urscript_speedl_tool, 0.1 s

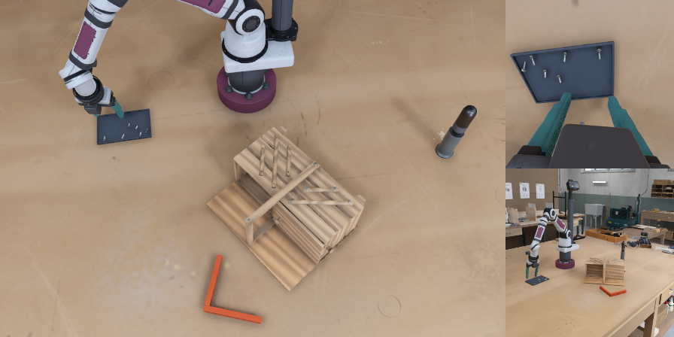R -408 1047 772, -1 96 27, -100 -2 5, 56. Camera 1090, -1 87 49, 100 1 0

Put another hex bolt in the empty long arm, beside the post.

speedl(in_tool([0.049, 0.006, -0.025, -0.06, -0.66, -0.19]), a=5)
rq_move(98)
